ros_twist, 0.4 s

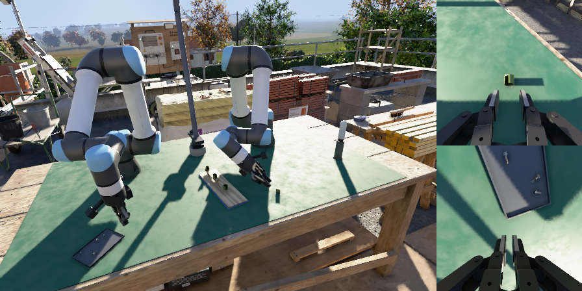R 547 -430 83, -15 4 -99, -91 -40 12, 9. L 518 172 59, 40 59 -71, 83 -55 1, 32. Camera 1313 -317 676, -85 29 -43, 35 94 -5

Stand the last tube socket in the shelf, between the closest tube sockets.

right_twist: {linear: {x: 0.059, y: -0.176, z: -0.024}, angular: {x: -0.01, y: -0.26, z: 0.46}}
right_gripper: {position: 0.010}
left_twist: {linear: {x: 0.000, y: 0.000, z: 0.000}, angular: {x: 0.00, y: 0.00, z: 0.00}}
left_gripper: {position: 0.031}
